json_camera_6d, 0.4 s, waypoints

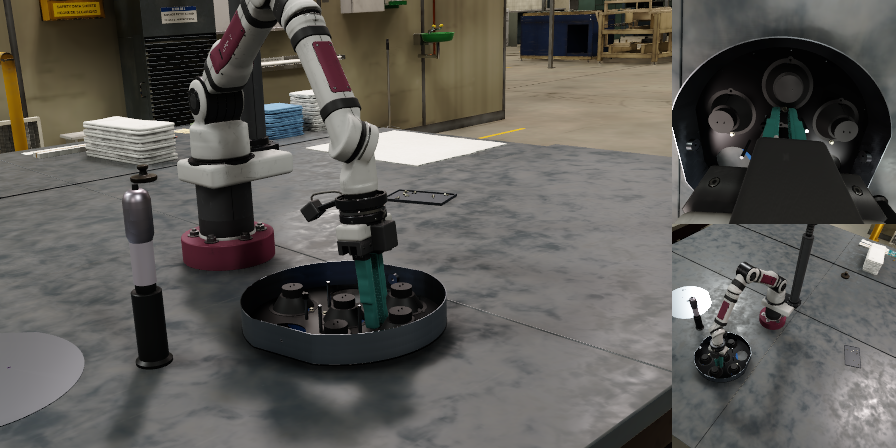R 56 128 1064, 14 97 20, -59 24 -77, 12. Camera 435, -5 -96 -27
{"arm": {"position": [0.056, 0.128, 1.064], "rotation": [0.792, 0.015, -0.610, -0.595, 0.240, -0.767], "gripper": 0.012}}

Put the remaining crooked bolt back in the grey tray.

{"arm": {"position": [0.056, 0.128, 1.064], "rotation": [0.792, 0.015, -0.610, -0.595, 0.240, -0.767], "gripper": 0.006}}
